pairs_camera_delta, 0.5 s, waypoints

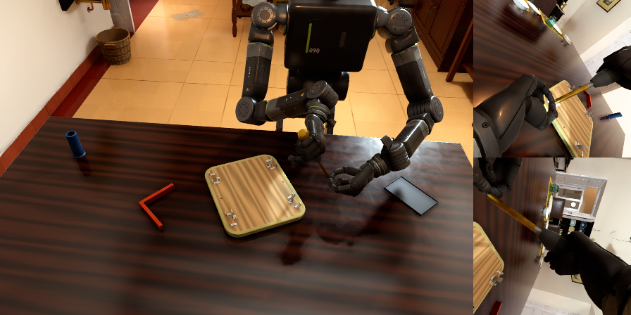R 161 11 1019, -75 66 7, 42 55 -72, 0, tips 15 55 118, 24 47 125, 5 38 119, -10 39 73, -22 37 70. L 280 69 1121, -93 -2 38, 24 -80 55, 0, tips 17 -40 106, 19 -51 108, 7 -45 63, -10 -43 56, -22 -42 51. Base. Camera 943, -1 -73 -68

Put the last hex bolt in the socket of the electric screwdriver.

R: position x=+1 y=+1 z=+2 rotation rx=+0.0 ry=+0.0 rz=+0.3 thumb thumb_x=+0 thumb_y=+10 thumb_z=-5 index index_x=-3 index_y=-9 index_z=-4 middle middle_x=+0 middle_y=+0 middle_z=+0 ring ring_x=+0 ring_y=+1 ring_z=-7 little little_x=+1 little_y=+2 little_z=-11 | L: position x=-2 y=-1 z=-5 rotation rx=-0.1 ry=-0.1 rz=+0.2 thumb thumb_x=+4 thumb_y=-22 thumb_z=-17 index index_x=+5 index_y=+21 index_z=-17 middle middle_x=+0 middle_y=+0 middle_z=+0 ring ring_x=+0 ring_y=+0 ring_z=+0 little little_x=+0 little_y=+0 little_z=+0 | base forward=+0 left=+0 turn_left=+0.0
